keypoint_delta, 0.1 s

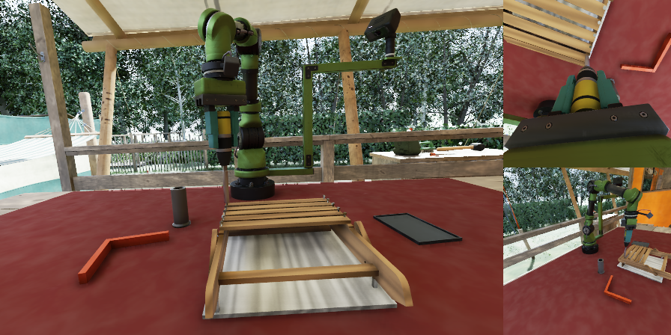R -61 22 495, -1 100 2, -86 0 -52, 34. Camera 243, -1 16 99, 100 5 0

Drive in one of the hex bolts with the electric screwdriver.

R500503500491499495509499505
